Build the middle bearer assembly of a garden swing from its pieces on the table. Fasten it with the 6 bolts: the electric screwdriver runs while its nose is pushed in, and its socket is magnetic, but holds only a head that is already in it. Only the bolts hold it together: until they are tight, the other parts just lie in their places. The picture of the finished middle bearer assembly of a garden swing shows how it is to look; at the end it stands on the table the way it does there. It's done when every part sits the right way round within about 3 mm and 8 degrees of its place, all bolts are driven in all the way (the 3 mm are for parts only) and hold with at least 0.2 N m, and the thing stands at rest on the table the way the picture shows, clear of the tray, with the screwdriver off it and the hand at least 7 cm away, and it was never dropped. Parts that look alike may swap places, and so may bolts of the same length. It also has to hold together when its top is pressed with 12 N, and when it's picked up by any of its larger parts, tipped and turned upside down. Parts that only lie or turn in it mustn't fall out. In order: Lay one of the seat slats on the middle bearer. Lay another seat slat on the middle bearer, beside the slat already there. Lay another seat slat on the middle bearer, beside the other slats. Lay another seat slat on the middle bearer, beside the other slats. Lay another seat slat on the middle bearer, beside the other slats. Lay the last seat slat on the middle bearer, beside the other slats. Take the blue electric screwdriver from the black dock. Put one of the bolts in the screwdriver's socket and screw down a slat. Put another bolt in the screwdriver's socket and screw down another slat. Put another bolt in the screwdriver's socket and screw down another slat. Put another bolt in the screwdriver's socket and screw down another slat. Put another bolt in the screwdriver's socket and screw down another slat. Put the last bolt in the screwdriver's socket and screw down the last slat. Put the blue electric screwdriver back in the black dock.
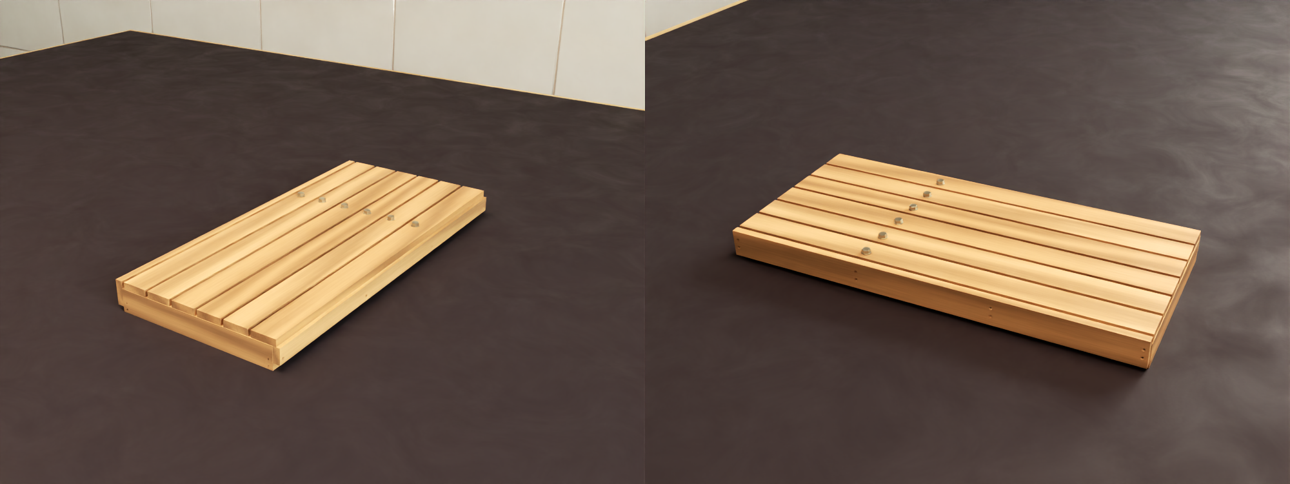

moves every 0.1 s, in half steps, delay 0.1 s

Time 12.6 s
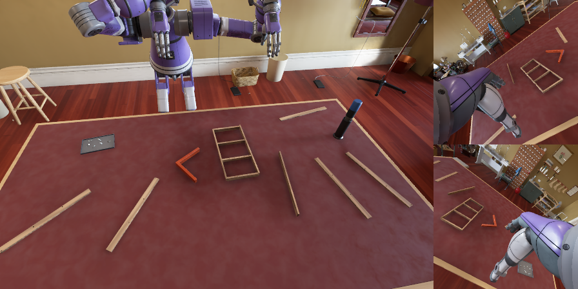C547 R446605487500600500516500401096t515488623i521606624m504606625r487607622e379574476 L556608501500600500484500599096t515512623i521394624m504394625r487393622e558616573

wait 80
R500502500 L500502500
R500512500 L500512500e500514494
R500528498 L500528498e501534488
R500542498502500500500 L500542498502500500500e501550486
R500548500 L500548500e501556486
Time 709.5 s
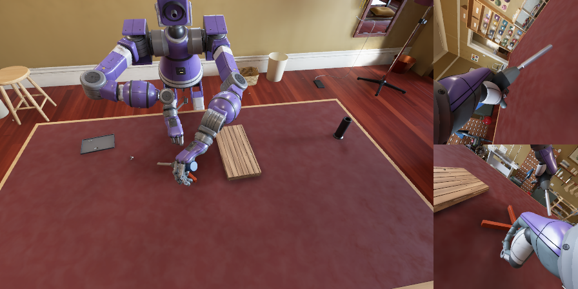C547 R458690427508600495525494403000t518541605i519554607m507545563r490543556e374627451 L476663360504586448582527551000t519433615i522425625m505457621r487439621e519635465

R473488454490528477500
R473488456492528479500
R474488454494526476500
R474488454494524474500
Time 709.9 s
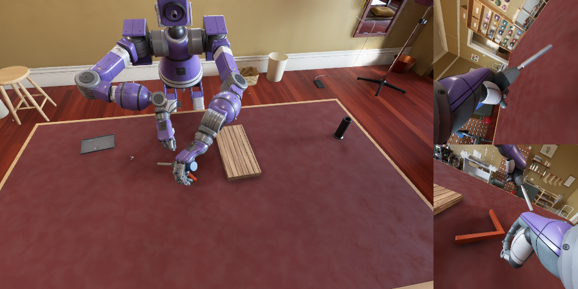C547 R453687417523596486502485401000t518541605i519554607m507545563r490543556e367630455 L476663360504586448582527551000t519433615i522425625m505457621r487439621e519635465

R471486454496524476500e477504516
R471486454496526476500
R472486452498526474500
R472490450498524472500
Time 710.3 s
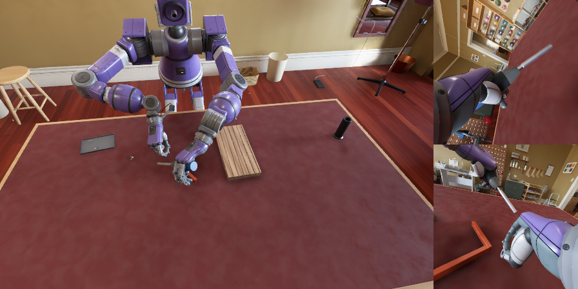C547 R447684406537590477480484403000t518541605i519554607m507545563r490543556e362631458 L476663360504586448582527551000t519433615i522425625m505457621r487439621e519635465

R474490452498522472500e487504511
R472490452500522472500
R473490456502522474500
R477494460502520474500
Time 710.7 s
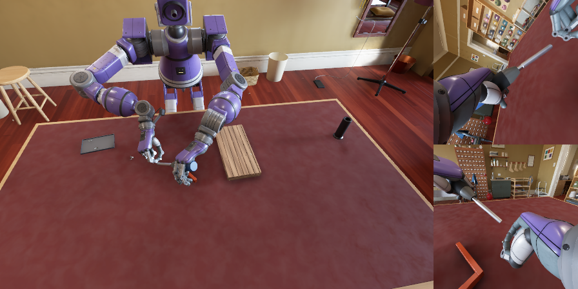C547 R442681395551581469461490409000t518541605i519554607m507545563r490543556e359633461 L476663360504586448582527551000t519433615i522425625m505457621r487439621e519635465

R490490469501512482500
R503486480499506492500
R507490491i501495497
hold
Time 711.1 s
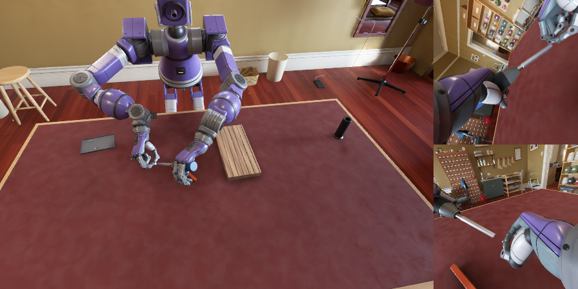C547 R440679387558574465451497413000t518541605i519554607m507545563r490543556e359634462 L476663360504586448582527551000t519433615i522425625m505457621r487439621e519635465

R500500500t501505498
hold
hold
hold
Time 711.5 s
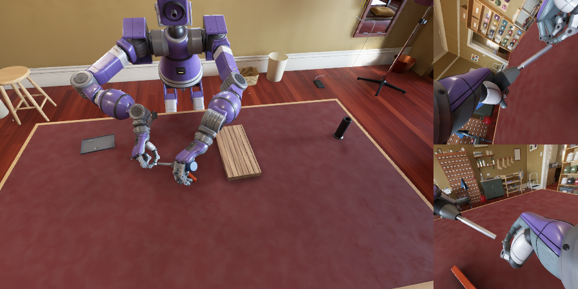C547 R440678387558574465451497413000t518541605i519554607m507545563r490543556e359634461 L476663360504586448582527551000t519433615i522425625m505457621r487439621e519635465

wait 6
R502498500
R506494496
R511490491
R514488493
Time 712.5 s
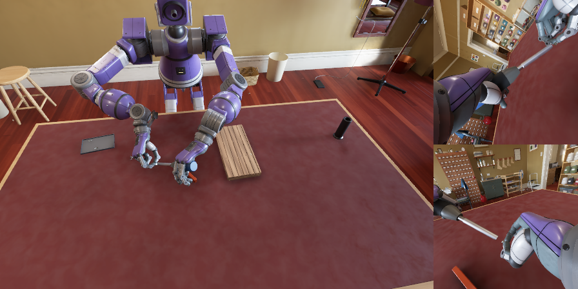C547 R441678386558574465451497413000t518541605i519554607m507545563r490543556e360634461 L476663360504586448582527551000t519433615i522425625m505457621r487439621e519635465

R510488495
R506492496
R506494496
hold
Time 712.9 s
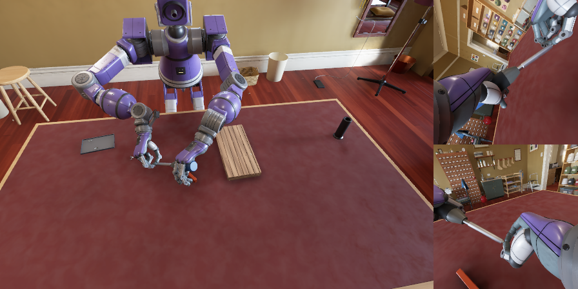C547 R443676385558574465451497413000t518541606i519554607m507545563r490543556e361633459 L476663360504586448582527551000t519433615i522425625m505457621r487439621e519635465

L500498502
hold
hold
hold
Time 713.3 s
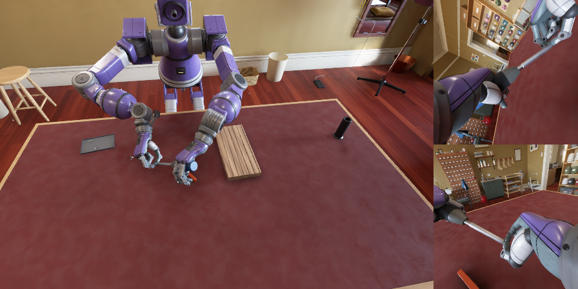C547 R443675385558574465451497413000t518541606i519554607m507545563r490543556e362633459 L476663360504586448581527551000t519433615i522425625m505457621r487439621e519635465

hold
R500502500t501504498
Rt500502499i500498499
Rt500499500i500501500
hold
Rt500498500i500502500
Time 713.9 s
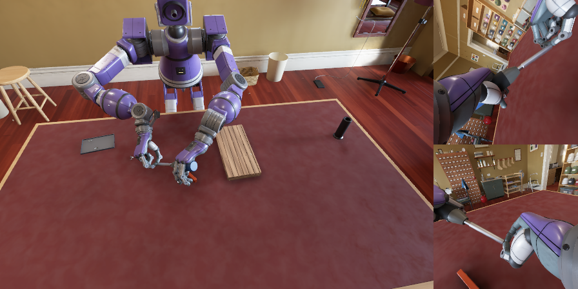C547 R443676385558574465451497413000t518541606i519555607m507545563r490543556e362633459 L476663360504586448582527551000t519433615i522425625m505457621r487439621e519635465

Rt500497500i500503500
hold
Rt500497500m500500502r500499502
Rm500499506r500499505
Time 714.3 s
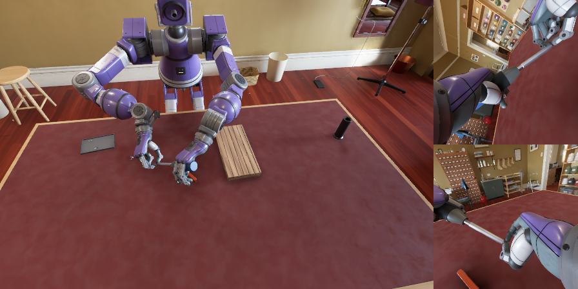C547 R443676385558574465451497413000t518538606i519557607m507545563r490543556e362633459 L476663361504586448582527551000t519433615i522425625m505457621r487439621e519635465

R496502504r500498506
R492504507i499501501m499500506r500498506
R488506507t499499501m499500506r500499505
R490506507e490496505
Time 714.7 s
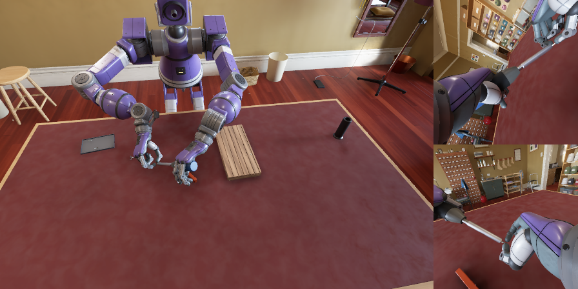C547 R442676386558574465451497413000t518536606i518558608m506544570r490540563e361634460 L476663361504586448582527551000t519433615i522425625m505457621r487439621e519635465

R494504504
Rr500500501
Rm500500501
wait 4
Lt502473478
hold
R498500502t500499500i500501500
R487502511
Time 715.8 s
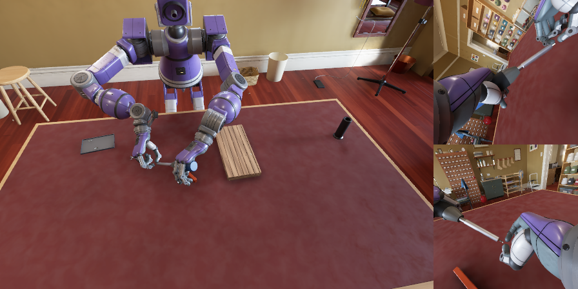C547 R441677386558574465451497413001t517535607i518559608m506543574r490540566e360633460 L476663361504586448582527551000t519433615i522425625m505457621r487439621e519635465

R474500524 L502496502
R462496535500496506500 L510492501500500498500
R453490542501492514500 L523486506500498494500
R451484540502486522500 L538480521495496486500
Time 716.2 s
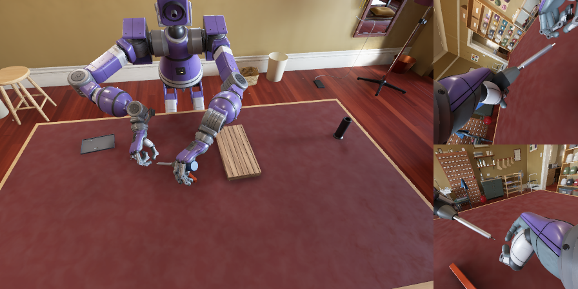C547 R436677391557575465452496413002t517535607i518560608m506543574r490540566e355633464 L477662361505585448582526551000t519433615i522425625m505457621r487439621e520635465

R454480531502482528500 L551480538493494481500
R456482527502480530500e468460524 L564482549492490475500
R456482525504478530500 L570484555492490473500
R454478524506478530500 L570482555490490471500
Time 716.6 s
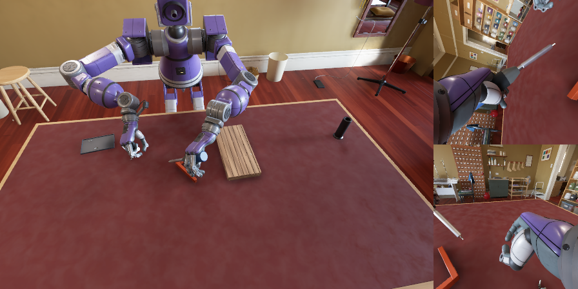C547 R425674399545585472464488407002t517535607i518560608m506543574r490540566e346626471 L489658368520580444582517554000t519433615i522425625m505457621r487439621e533635471

R454476524506478530500 L570480553490490471500
R454478524506476530500 L572478555490490471500
R458480525508476527500 L574480555490490471500e558488548
R458480525510476527500 L578484552490490471500
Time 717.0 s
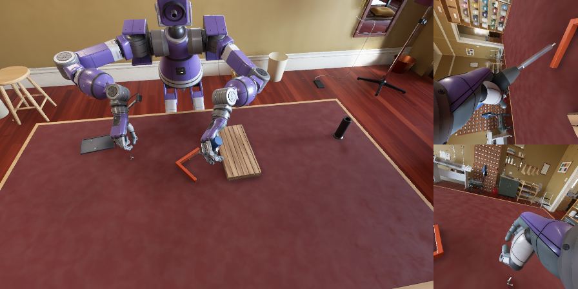C547 R414669405528594482484486402002t517535607i518560608m506543574r490540566e340619477 L505654379541568439581504559000t519433615i522425625m505457621r487439621e548635480

R458482523510476527500 L580486550490490471500t503473478
R458482523512476527500 L580486552490490469500
R462480523512478523500 L574482553490492471500
R467484520511480519500 L572484553490490471500
